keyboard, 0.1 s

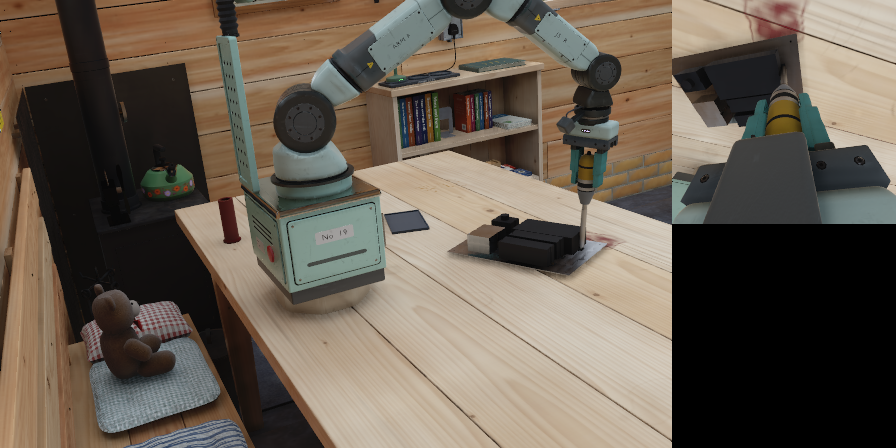R 472 452 1418, -6 100 6, 74 8 -66, 36. Camera 622, -4 33 94, 99 11 0

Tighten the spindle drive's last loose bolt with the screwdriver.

> d1 f1 x36
